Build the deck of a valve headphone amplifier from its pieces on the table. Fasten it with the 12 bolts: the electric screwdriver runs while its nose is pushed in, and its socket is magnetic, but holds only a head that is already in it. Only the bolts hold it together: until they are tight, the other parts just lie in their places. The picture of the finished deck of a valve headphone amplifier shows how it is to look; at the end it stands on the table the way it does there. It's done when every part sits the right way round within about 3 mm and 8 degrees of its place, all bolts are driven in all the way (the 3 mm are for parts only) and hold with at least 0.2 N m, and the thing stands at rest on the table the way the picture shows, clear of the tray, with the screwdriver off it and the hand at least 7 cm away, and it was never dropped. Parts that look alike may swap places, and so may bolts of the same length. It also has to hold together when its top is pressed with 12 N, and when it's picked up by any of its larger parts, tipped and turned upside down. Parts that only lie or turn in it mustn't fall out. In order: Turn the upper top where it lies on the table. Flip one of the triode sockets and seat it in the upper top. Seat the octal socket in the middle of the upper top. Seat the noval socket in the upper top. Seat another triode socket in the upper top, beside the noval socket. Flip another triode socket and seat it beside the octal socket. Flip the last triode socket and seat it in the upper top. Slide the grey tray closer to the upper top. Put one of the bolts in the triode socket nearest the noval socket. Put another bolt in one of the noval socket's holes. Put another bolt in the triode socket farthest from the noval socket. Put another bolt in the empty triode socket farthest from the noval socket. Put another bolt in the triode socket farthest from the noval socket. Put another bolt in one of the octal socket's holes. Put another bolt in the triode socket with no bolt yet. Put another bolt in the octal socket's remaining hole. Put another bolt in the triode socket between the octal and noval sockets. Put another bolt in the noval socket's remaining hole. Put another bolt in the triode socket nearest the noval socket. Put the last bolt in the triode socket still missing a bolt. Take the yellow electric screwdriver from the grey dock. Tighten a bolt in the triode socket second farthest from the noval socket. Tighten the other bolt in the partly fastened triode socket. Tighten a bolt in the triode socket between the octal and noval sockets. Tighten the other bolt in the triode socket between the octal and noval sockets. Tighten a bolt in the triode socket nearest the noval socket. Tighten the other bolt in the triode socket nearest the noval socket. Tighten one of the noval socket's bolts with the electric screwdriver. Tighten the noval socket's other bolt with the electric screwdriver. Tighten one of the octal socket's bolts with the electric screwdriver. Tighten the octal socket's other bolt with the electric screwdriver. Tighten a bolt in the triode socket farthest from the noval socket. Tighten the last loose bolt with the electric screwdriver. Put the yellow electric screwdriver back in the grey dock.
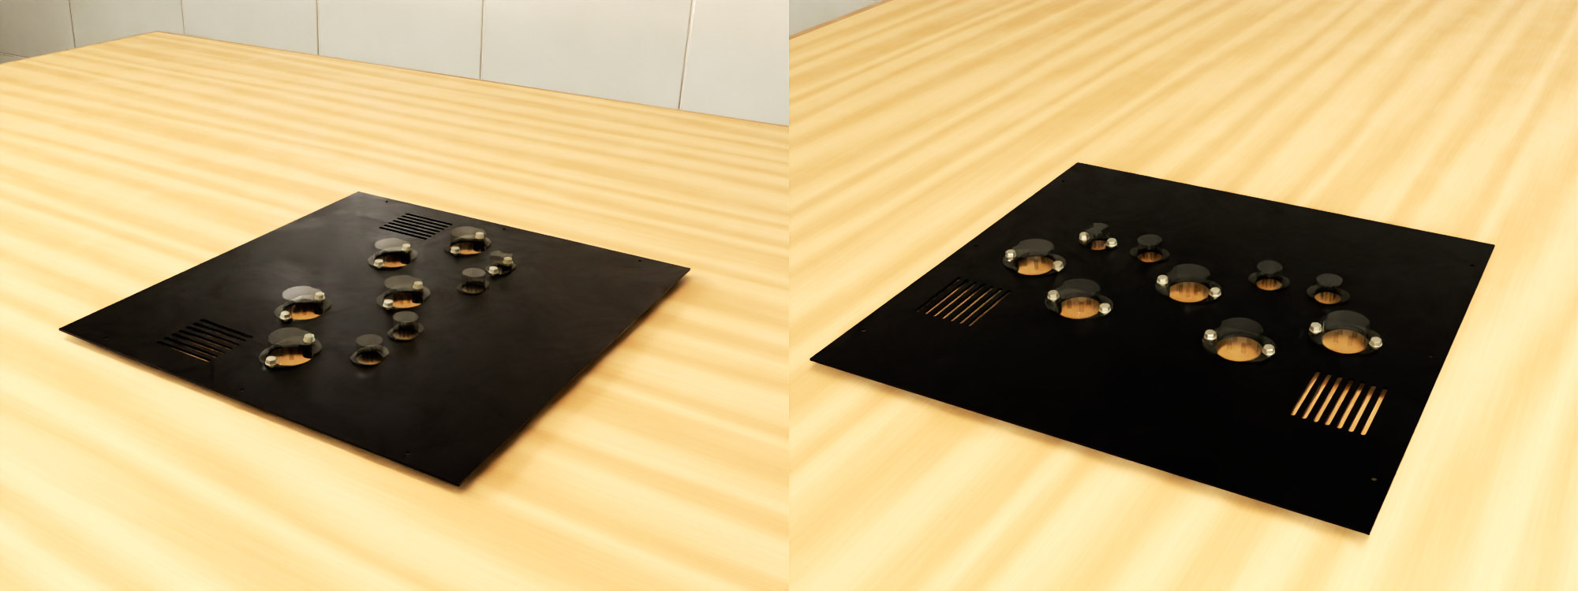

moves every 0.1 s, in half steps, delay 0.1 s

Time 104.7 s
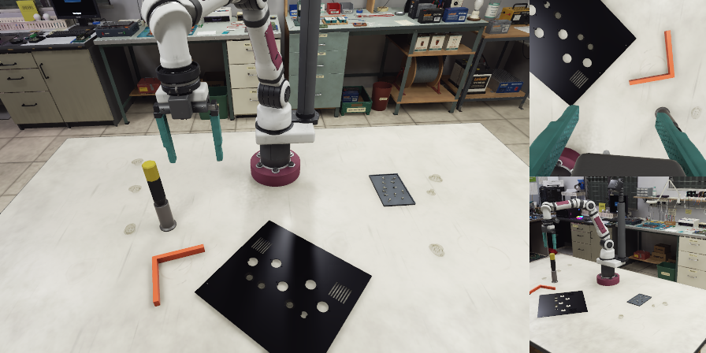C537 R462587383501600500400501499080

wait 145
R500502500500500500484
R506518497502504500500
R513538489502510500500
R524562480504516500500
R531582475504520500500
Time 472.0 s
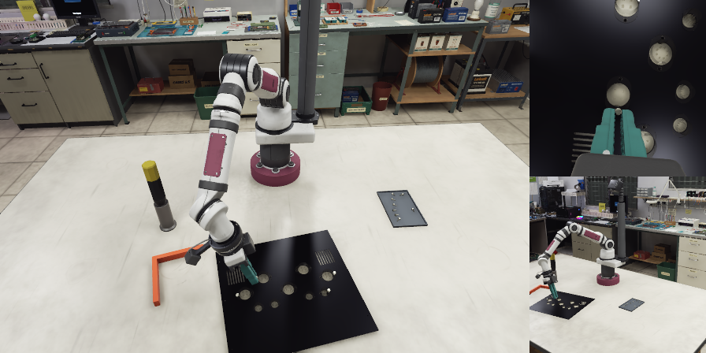C537 R486663365528596507522501403006

R500504502
hold
R500506500
hold
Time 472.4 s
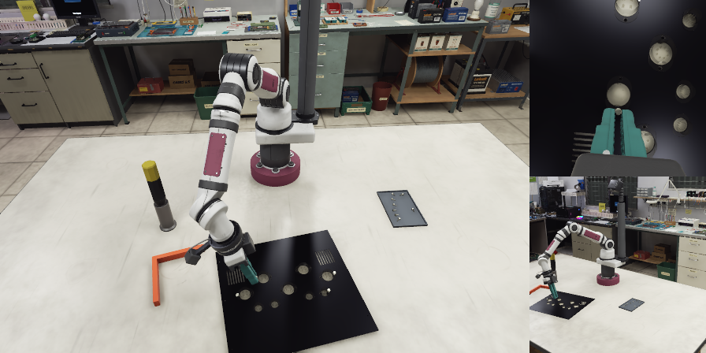C537 R486663365528596507522501403006

hold
hold
hold
hold
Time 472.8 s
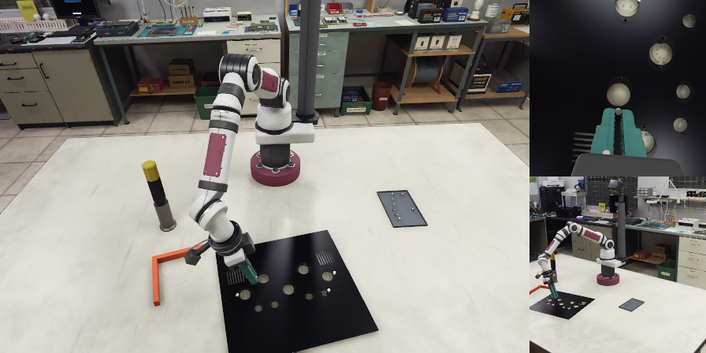C537 R486663365528596507522501403006

hold
hold
R500504502
R500502504
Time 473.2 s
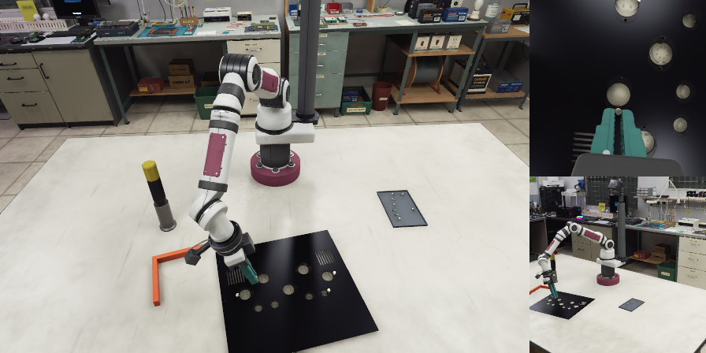C537 R486663365528596507522501403006

hold
R502502500
hold
R500500496
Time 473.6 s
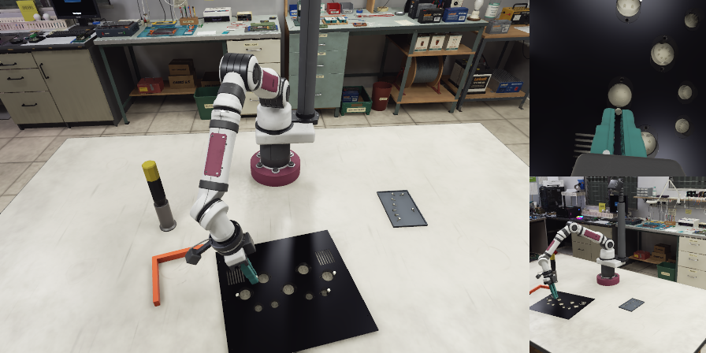C537 R486663365527596507522501403006

hold
R498502500
R500504502
R500504502
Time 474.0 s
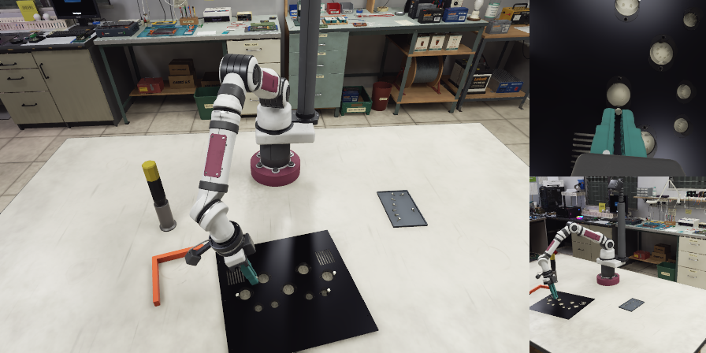C537 R486664365527596507522501403006

hold
hold
hold
hold
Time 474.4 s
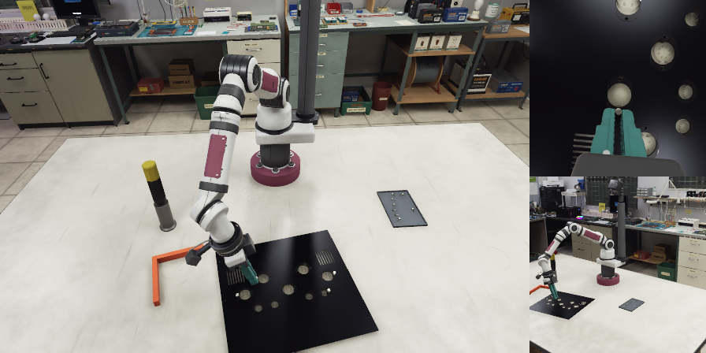C537 R486664365527596507522501403006

hold
R500500500500500500514
R500500500500500500505
hold
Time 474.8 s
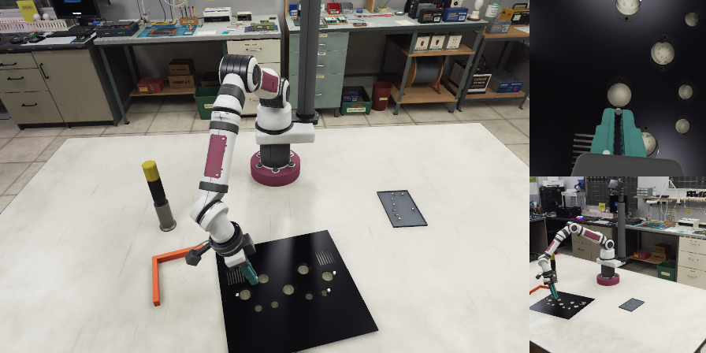C537 R486664365527596507522501403007

hold
hold
hold
hold
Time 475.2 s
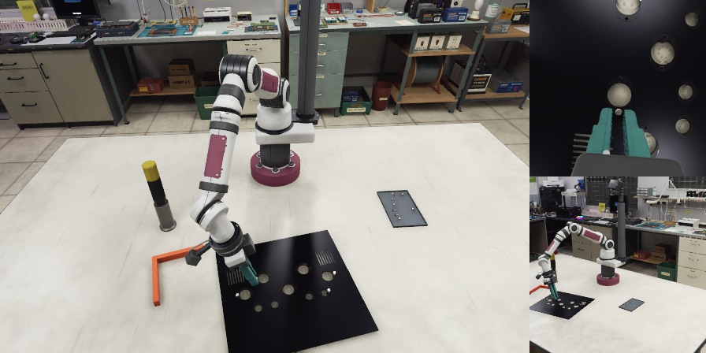C537 R486664365527596507522501403011

hold
hold
hold
hold
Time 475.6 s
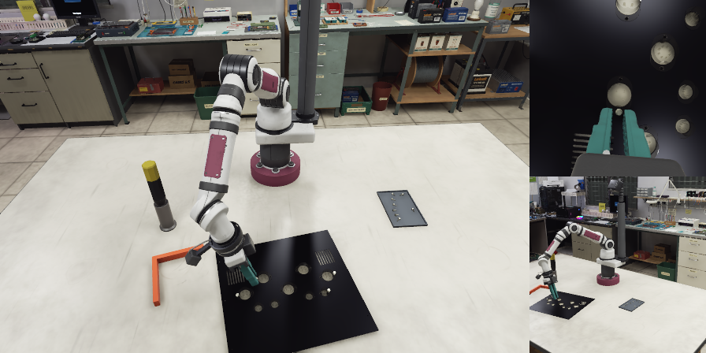C537 R486664365527596507522501403011

hold
hold
hold
hold
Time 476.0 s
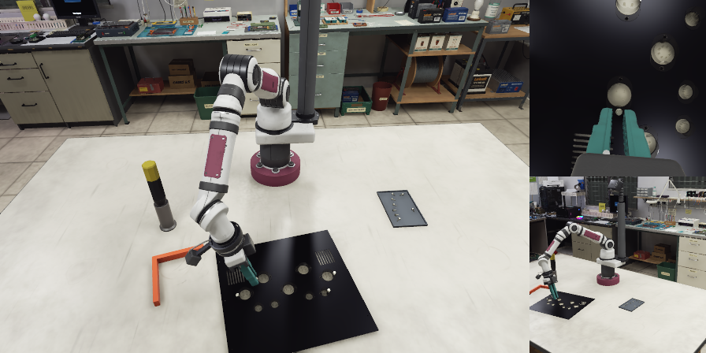C537 R486664365527596507522501403011

hold
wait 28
R500498500
R500482500
R504462502500502502507
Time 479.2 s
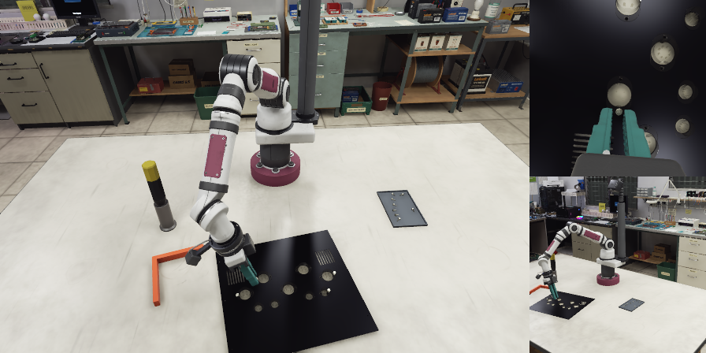C537 R486664365527596507522501403011

R531454517503510506500
R563460534507516509500
R584472546509520513500
R594480551507522515500
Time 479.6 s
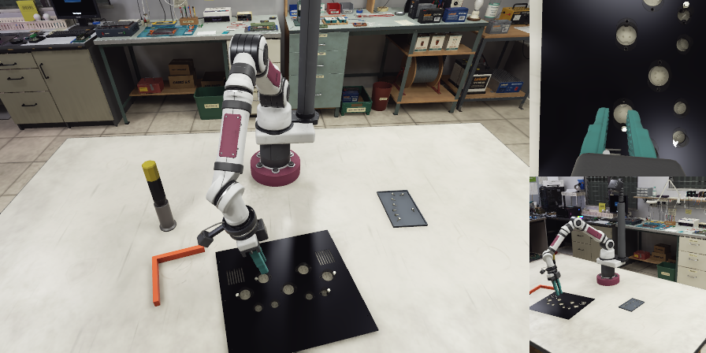C537 R494655370523597507514504401018

R595484553503522514500
R597484553501522512500
R597486555499520510500
R597488555495518508500
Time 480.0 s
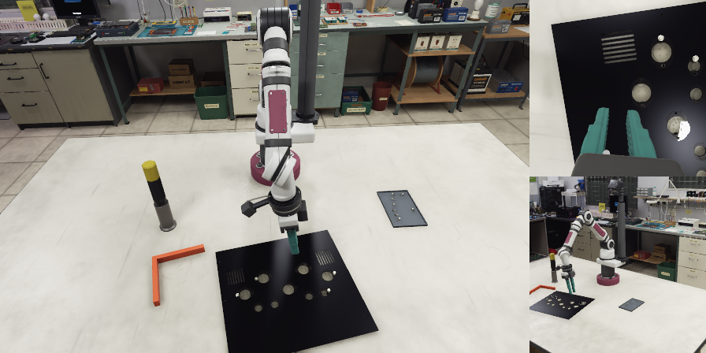C537 R514652381514599506498506400018

R597490557493516505500
R597490561492516503500
R594494563492514501500
R592498565490514497500
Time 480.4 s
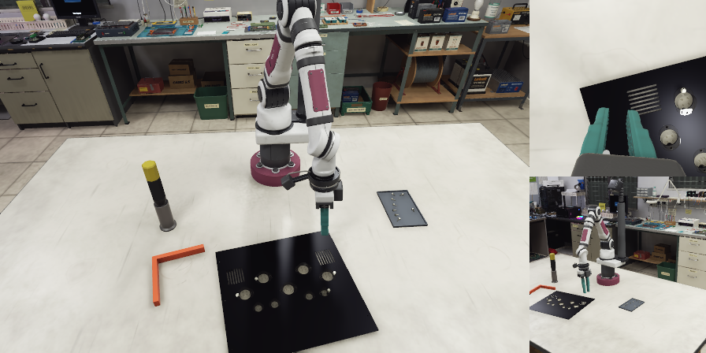C537 R533650393509600498486499401018

R592500565491512493500
R592502565491512491500
R592506565493512489500
R590508567495512485500
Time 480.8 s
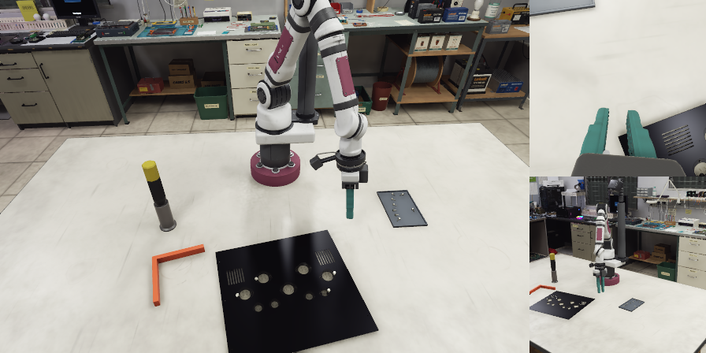C537 R551650406511599490478492403018

R590508569496512484500
R592508571498512482500
R594512571500512480500
R592514571502512478500
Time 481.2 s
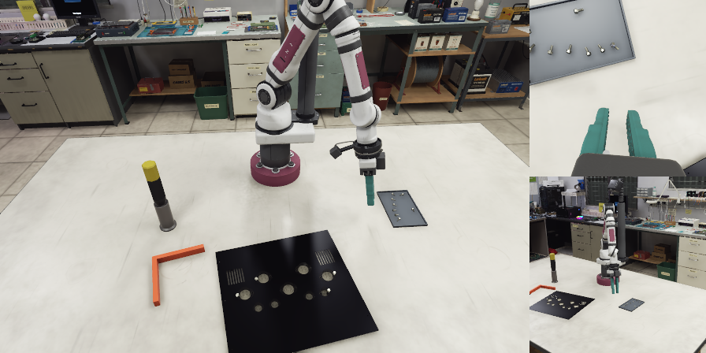C537 R569652419519597485468491406018

R588518571502514478500
R582520568504514478500
R565524552506510484500
R543528534505504488500
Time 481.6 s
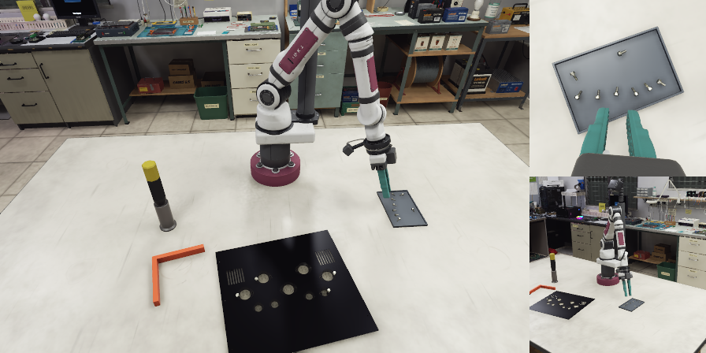C537 R584657431531594483458497409018

R522522518
hold
R504502504500500498500
hold
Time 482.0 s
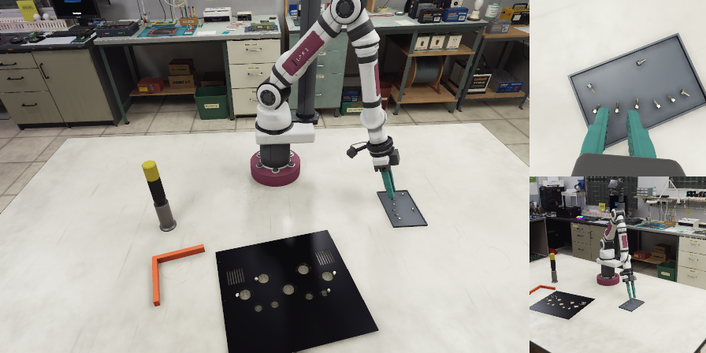C537 R588660434534593484458500409018

hold
hold
hold
hold
hold
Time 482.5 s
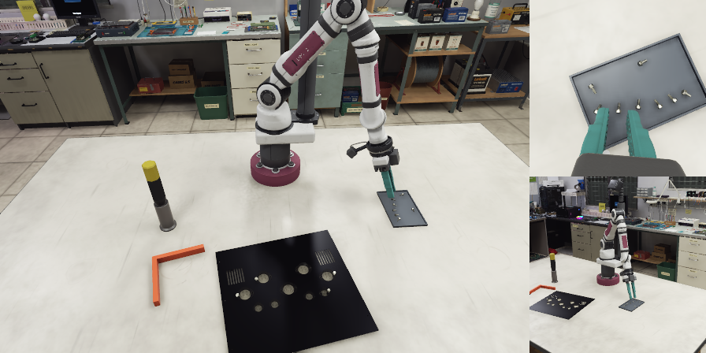C537 R588660434534593484457500409018

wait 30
R500500500500500500493
R502506498
R504514496
R505518494500502500500
R504516496
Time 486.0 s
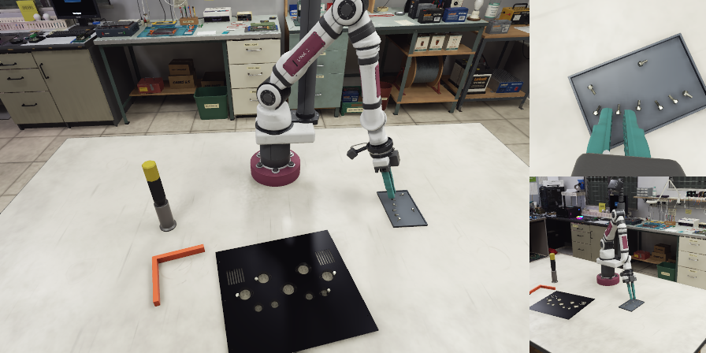C537 R589662434534593484458500409011

R504514498
R504512498
R502508498
hold
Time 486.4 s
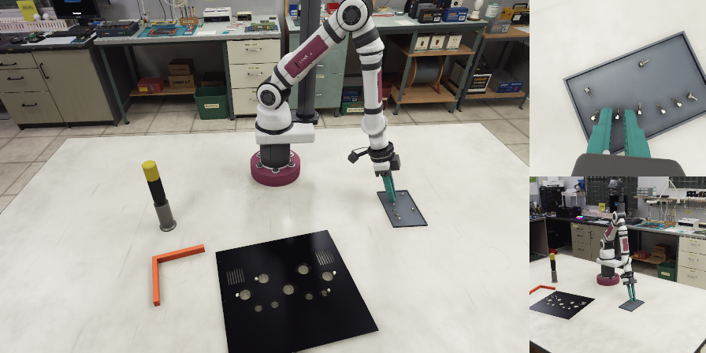C537 R590665434534593484457500410011

R500502500500500500489
hold
hold
hold
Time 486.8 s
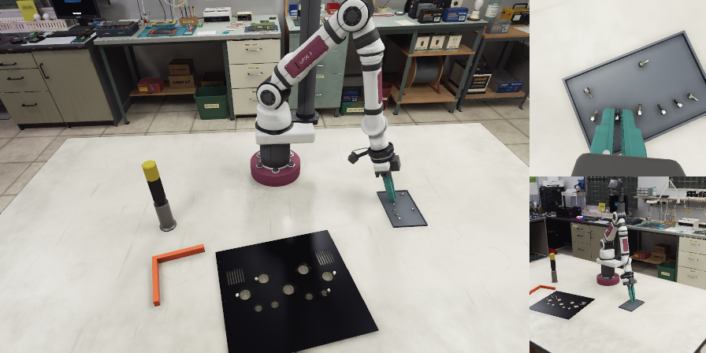C537 R590665433534593484457500410006

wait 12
R500498498
R498478498
R491460491500498502500
R464458473499494510500
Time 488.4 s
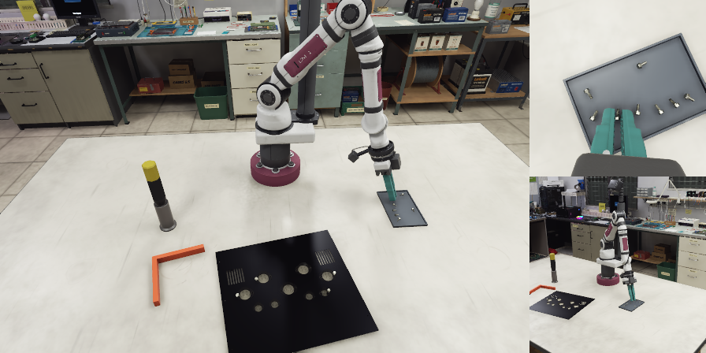C537 R589662433534593484457500410006

R436466452496490520500
R416472438496488524500
R406474429495488528500
R403478424495488528500
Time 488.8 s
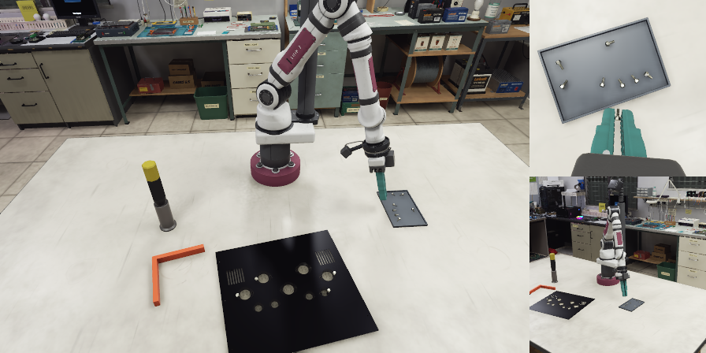C537 R577656425524596484464494407006

R403480424493488529500
R405482427493488531500
R409484427493486535500
R411488427495486536500
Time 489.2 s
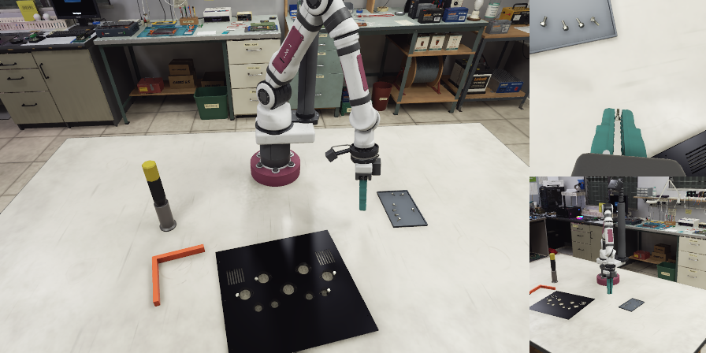C537 R558652410507598483475485404006

R409490427496486538500
R406490429496486540500
R404492431498484542500
R404496431500484542500
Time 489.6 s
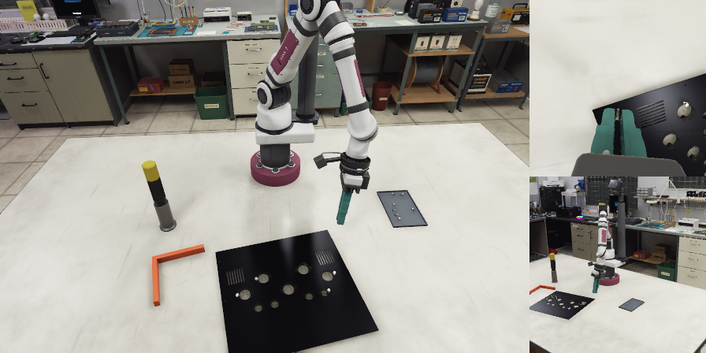C537 R539650396484597481490479403006

R404500431502486542500
R404502429504486545500
R406502429504486545500
R406506431506486545500
